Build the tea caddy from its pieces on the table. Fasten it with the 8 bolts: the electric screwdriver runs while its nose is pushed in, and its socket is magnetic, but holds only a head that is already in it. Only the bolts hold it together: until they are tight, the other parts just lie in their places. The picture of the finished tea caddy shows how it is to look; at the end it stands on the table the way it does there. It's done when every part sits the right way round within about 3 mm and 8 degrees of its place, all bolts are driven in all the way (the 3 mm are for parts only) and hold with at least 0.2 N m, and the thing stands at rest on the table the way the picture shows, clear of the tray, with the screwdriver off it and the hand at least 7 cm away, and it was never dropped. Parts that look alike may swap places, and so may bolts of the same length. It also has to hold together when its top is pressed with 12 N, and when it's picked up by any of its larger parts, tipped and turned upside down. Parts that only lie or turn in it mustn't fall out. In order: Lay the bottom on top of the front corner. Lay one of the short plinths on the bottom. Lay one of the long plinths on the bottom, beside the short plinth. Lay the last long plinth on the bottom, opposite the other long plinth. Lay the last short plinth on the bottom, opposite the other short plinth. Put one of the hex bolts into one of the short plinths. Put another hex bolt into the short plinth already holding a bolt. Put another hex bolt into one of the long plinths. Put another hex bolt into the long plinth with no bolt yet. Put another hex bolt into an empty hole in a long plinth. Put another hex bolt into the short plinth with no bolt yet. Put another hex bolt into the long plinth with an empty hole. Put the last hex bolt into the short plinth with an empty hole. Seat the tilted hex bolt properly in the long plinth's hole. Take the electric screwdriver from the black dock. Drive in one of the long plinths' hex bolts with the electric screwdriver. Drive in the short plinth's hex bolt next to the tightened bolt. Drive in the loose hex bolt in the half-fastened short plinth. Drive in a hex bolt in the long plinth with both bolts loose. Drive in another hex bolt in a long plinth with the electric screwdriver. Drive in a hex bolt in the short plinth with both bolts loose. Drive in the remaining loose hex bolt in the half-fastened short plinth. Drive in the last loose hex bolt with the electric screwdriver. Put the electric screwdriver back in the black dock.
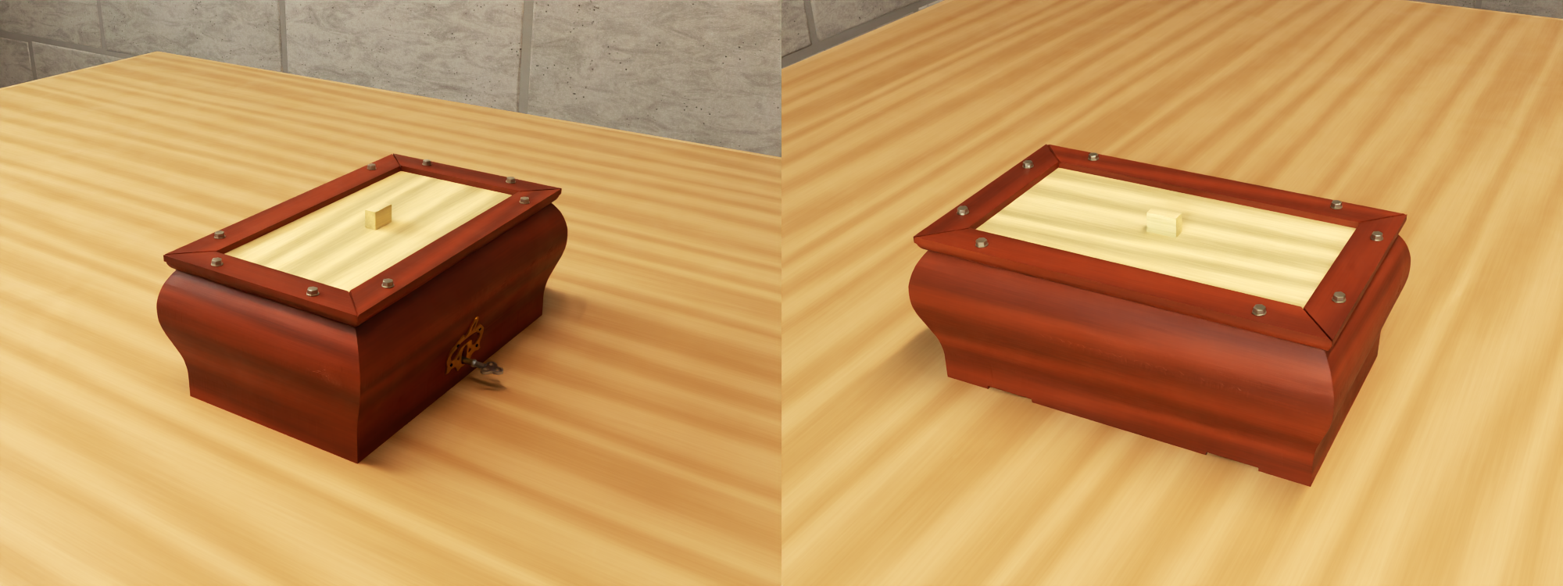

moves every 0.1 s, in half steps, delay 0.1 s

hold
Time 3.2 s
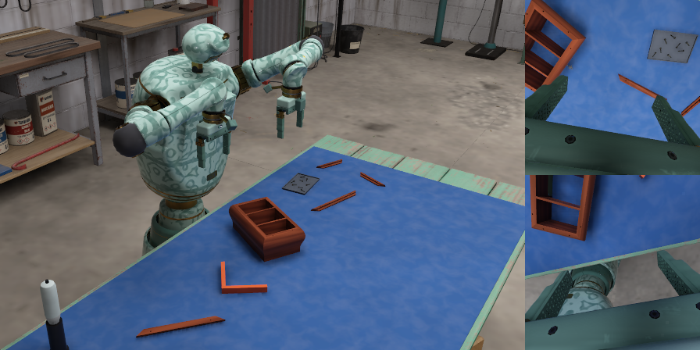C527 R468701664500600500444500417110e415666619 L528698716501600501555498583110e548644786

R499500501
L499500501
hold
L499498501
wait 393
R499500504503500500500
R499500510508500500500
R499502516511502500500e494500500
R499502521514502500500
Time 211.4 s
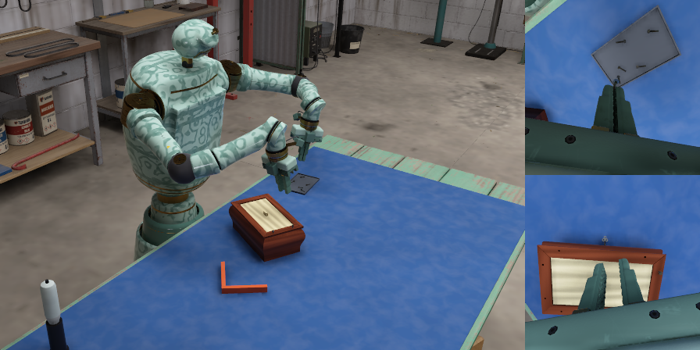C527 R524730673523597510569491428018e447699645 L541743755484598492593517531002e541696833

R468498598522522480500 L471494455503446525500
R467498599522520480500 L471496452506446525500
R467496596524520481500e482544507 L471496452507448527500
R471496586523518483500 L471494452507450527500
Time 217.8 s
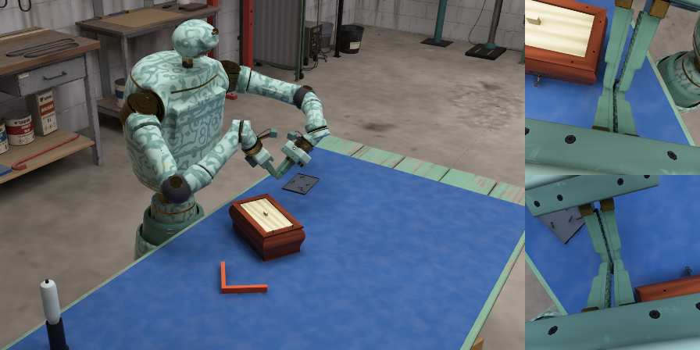C527 R516736712552581527546500411006e440720650 L517740713435569469456499590007e545698802

R499498501
R494496500 L506494503
R491496494 L514488508
R490496485497498503500 L518484515500500497500
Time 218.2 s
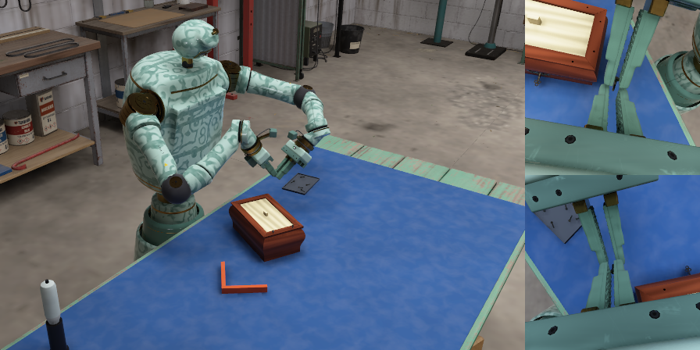C527 R515736711552581527546500411006e440720650 L518739713435569469456499590011e545698803

R488496472493496504500e487490487 L524488524503502491500
R488498449489492509500 L530504538507504482500
R490502431485486513500 L534524553511504472504
R491502415480484517500 L542544572514506463500
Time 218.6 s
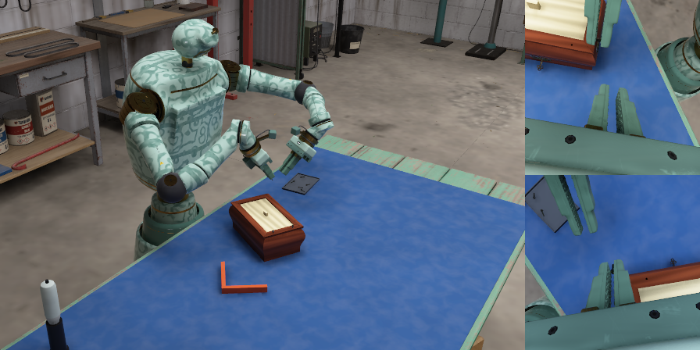C527 R513735703547585524550497413006e437717647 L524739720442576472457500590011e546694806

R489500408479482519500 L549558582517508457500
R489498408480482520500 L549566585519508455497
R488498407480482520500e493468482 L547568586519508455500e495504545
R488498407482482519500 L549568585519508457500
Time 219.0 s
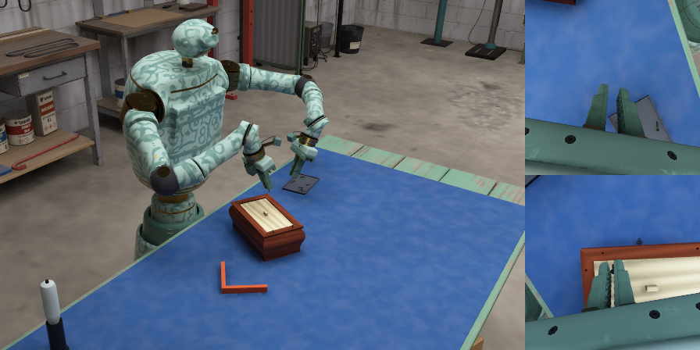C527 R511736683531594516562493422006e434708640 L534752737468594485462502593012e546691816

R488500407482480519500 L547566580520508460500
R487502400482478521500 L540556568517506466500
R484504397482478524500 L529546554513504473500
R485508401483480523500 L516532532508504483500
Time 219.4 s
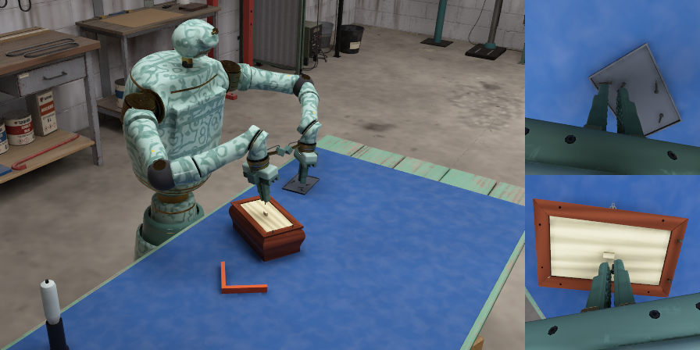C527 R508736661515599508575494434006e433702637 L544765753494600498467500594012e544694825

R487514408486482520500 L507520513
R490524428487486516500 L501510504
R493532451492490511500 L499502501
R497530477494494506500
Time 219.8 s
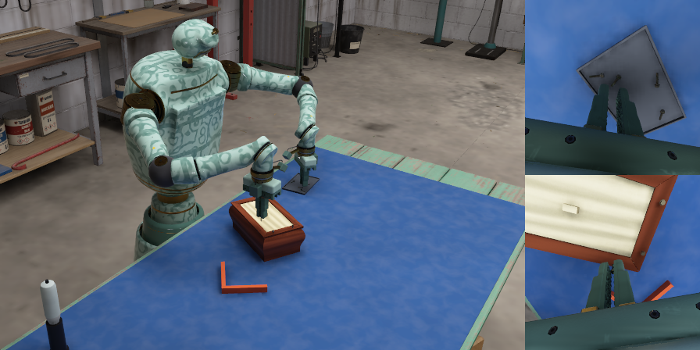C527 R506740644500600500583500444006e434698637 L545769756500600501468499595012e543695826

R499522493
hold
hold
hold
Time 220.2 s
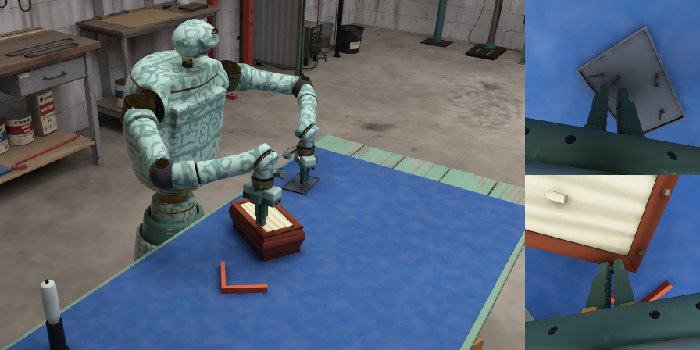C527 R506744642499600498584500446006e434701638 L545769756499600501468499595012e543695826

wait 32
R499502501500500500506 L500502500
R499504501 L500508500
R499506501 L500510500
R499508501 L500506500
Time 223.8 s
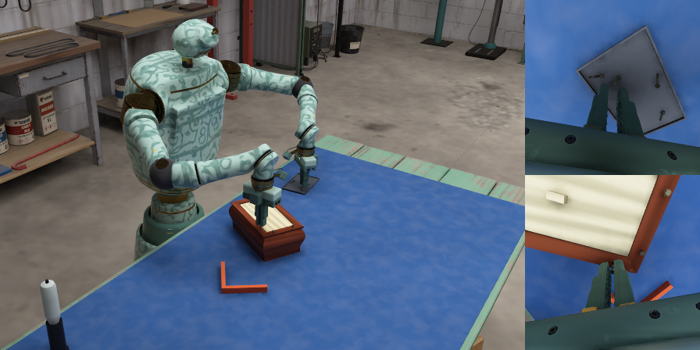C527 R506745642499600498584500446006e434701638 L545770756499600501468499595012e543696826

R500508500 L500504500
R500506500 L499500501
hold
R499502501 L500500500
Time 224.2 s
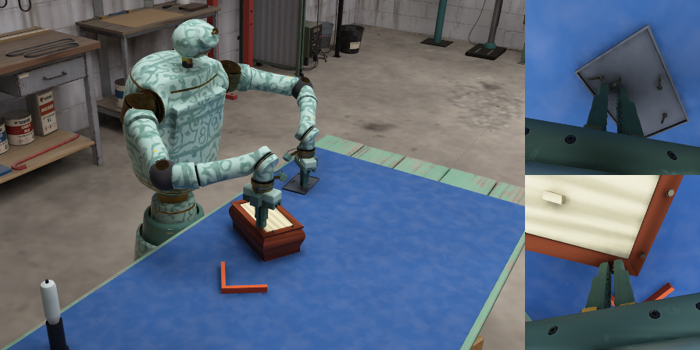C527 R506747642499600498584500446006e434702638 L546771756499600501468499595012e543696826

hold
R500502500
R500502500 L497500500
R499504501
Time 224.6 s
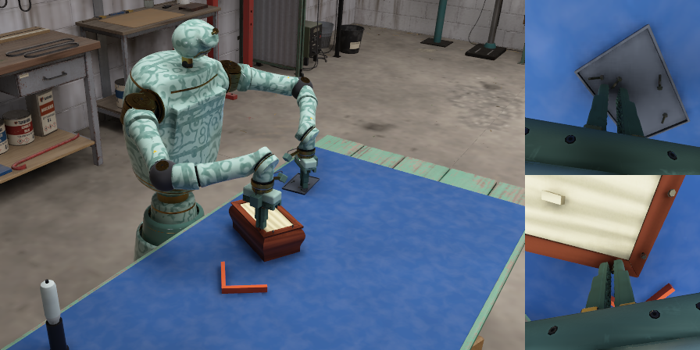C527 R506747642499600498584500446006e434702638 L546771756499600501468499595012e543697826

R499504501 L499502501
hold
R500502500
R500502500
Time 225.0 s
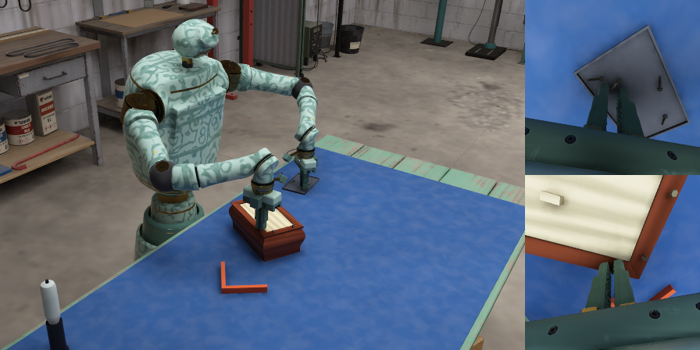C527 R506748642499600498584500446006e434703638 L545772756499600501468499595012e543697826

R499502501 L500500500
R499504501 L500502500
hold
hold
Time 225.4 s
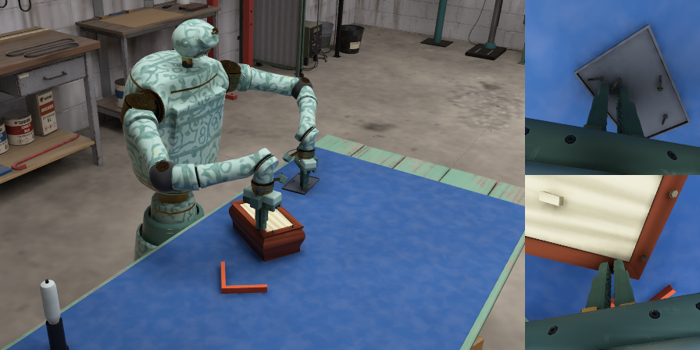C527 R506748642499600498584500446006e434703639 L546772756499600501468499595012e543697826

L499500499
R500502500
L500502500
hold
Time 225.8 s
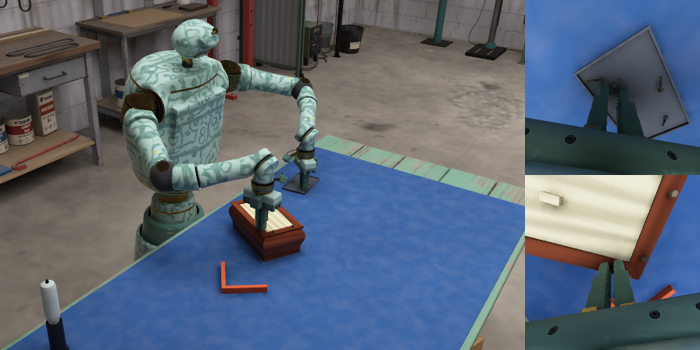C527 R506748642499600498584500446006e434703639 L545772756499600501468499595012e543697825

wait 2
L499500501
L499502501
R499504501
hold
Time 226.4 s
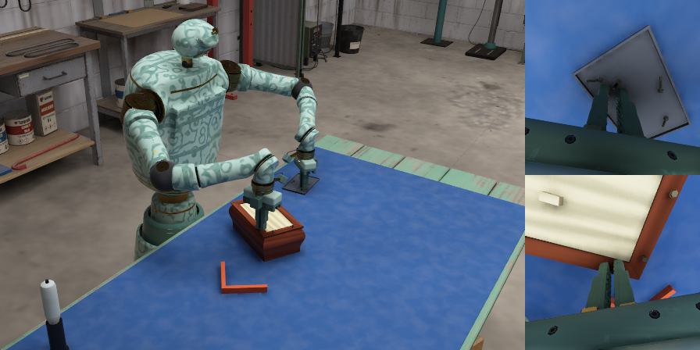C527 R506748642499600498584500446006e434703639 L545773756499600501468499595012e543697826

R499502501 L500502500501500499497
hold
L500502500500500500497
hold
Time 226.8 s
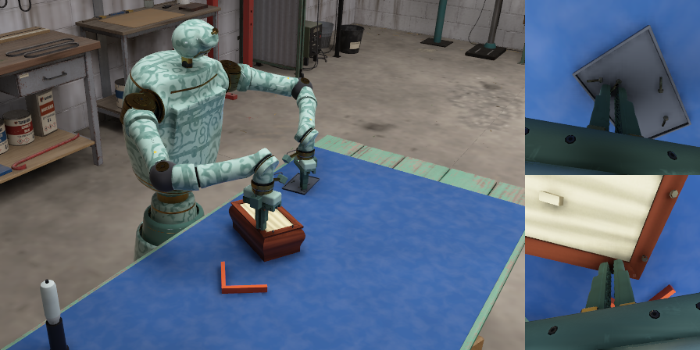C527 R506748642499600498584500446006e434703639 L545773756500600501468499595001e543697825

R500504500 L500502500500500500497
hold
hold
L500502500500500500506
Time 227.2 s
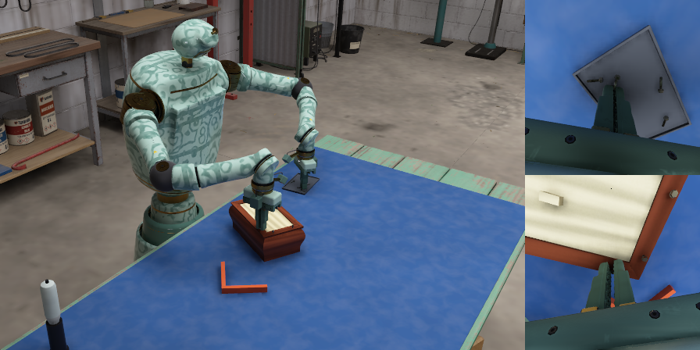C527 R506748642499600498584500446006e434703639 L545773756500600501468499595002e543697825

hold
hold
hold
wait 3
Re497456486 Le492526506
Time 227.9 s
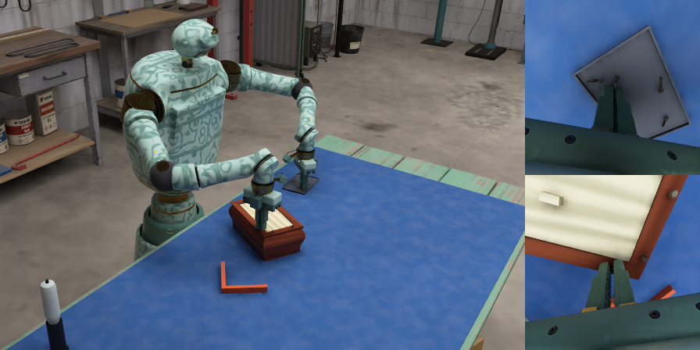C527 R506748642499600498584500446006e434703639 L545773756500600501468499595002e543697825

hold
hold
hold
hold
hold
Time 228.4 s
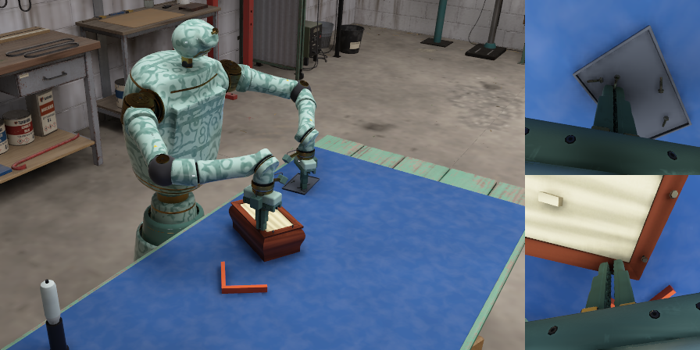C527 R506749642499600498584500446006e434697637 L545773756500600501468499595002e542700826

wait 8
R497502500500500500490
R497500500
R497498500
hold
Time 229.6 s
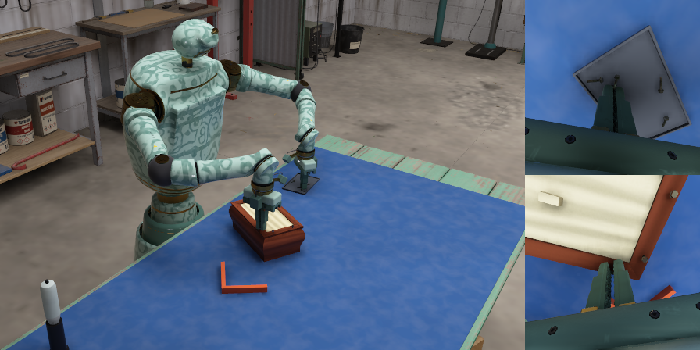C527 R506749642499600498584500446006e434698637 L545773756499600501468499595002e542700826

hold
hold
R499502501
hold
R499504501
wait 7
R499502501
hold
hold
hold
hold
hold
Re500492497
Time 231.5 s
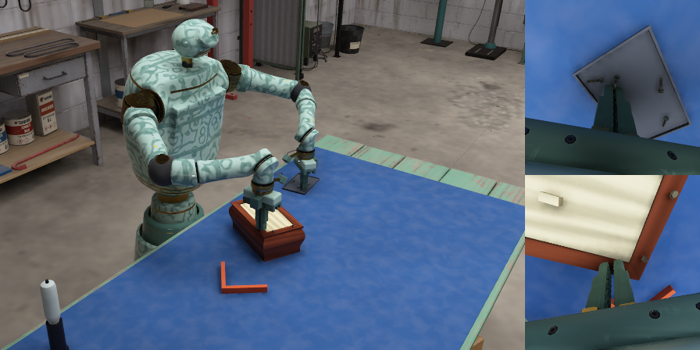C527 R506749642499600498584499446006e434698637 L545773756500600501468499595002e542700826

hold
hold
hold
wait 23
R499502501501500501514 L500502500500500500490
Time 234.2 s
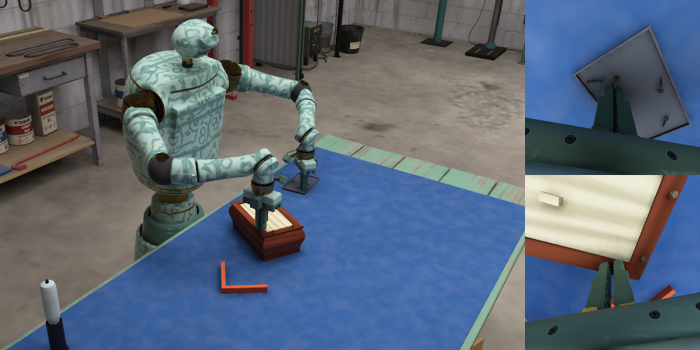C527 R506749642499600498584499446006e434696636 L545773756500600501468499595002e542701826

R499502501501500501510
hold
hold
R500496500 L500498500
R500486500 L500490500
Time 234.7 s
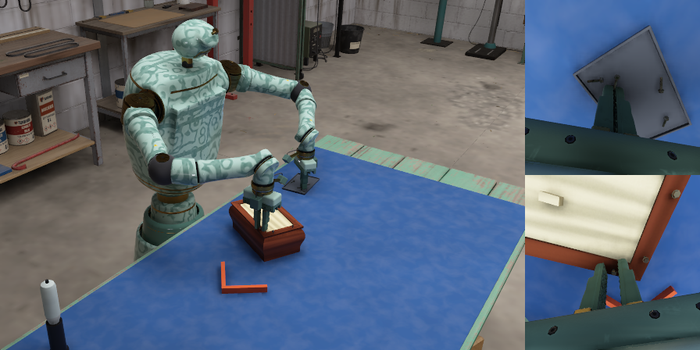C527 R506749642498600498584500446016e434696636 L545773756499600501468499595002e542701826

R499472501 L497474497
R500450508500502497500 L491450492499500504500
R502434518501504496505 L484432482496498510500
R502436538506508491500 L473420465490496518500
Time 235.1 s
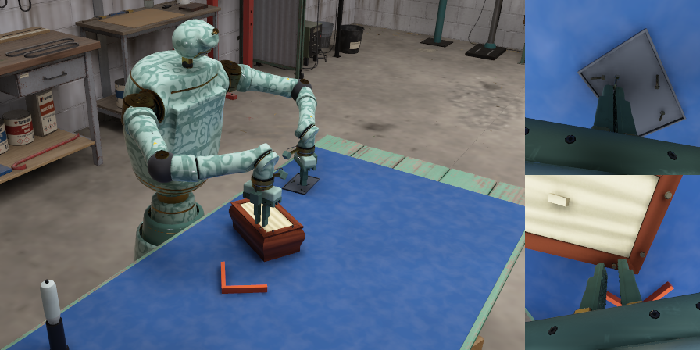C527 R506743643499600498584500445016e434693636 L545767755498600501468499595001e543698826

R502448558508512486500 L461418448487494527500
R503468574511516483497 L451424435486494534500
R506482585513518482500 L447432425482494538500
R506494593517520480500 L444446417482492541500
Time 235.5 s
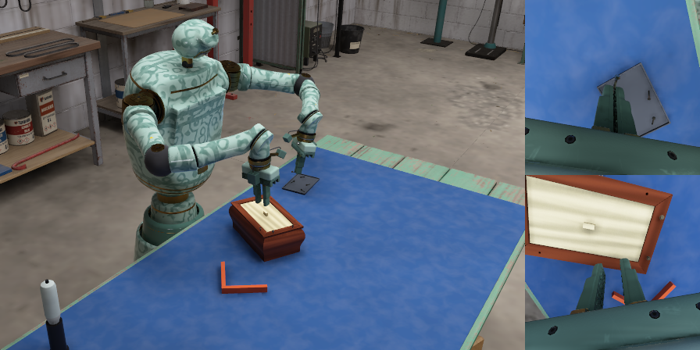C527 R507732654509600503578495438018e432688634 L537750745480598492465501594001e545692822

R506498599518522479500 L440462413482492544500
R505498600520522477500 L440478413482492544500
R505496603521520479500 L444488420482492541500
R505494606522520480500 L451492430485492535500
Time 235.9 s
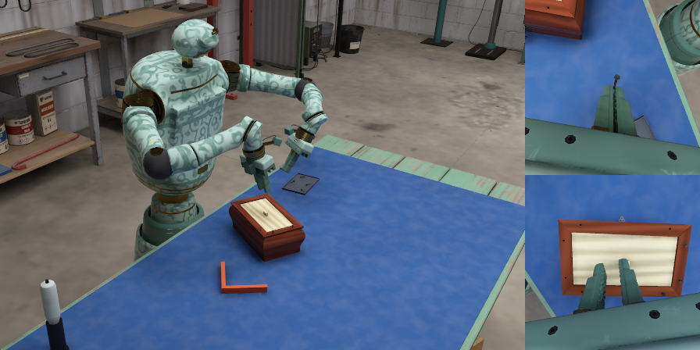C527 R508731675526596512566491426018e431691634 L525741726452585479460500591001e546694811

R506494605522520480500 L463496444489494528500
R508496600524520479500 L474498463492496517500
R512502593522518480500e523546522 L487500482494498509500
R513510581520514486500 L496500493
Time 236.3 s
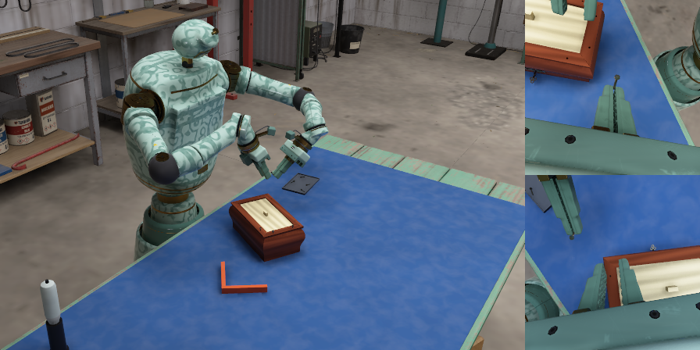C527 R509730697543588521553495415018e435697637 L516740714436571470456499590001e544701803

R512518562515510490500
R509516537507504493500 L499500501
R507510518504502496500
hold
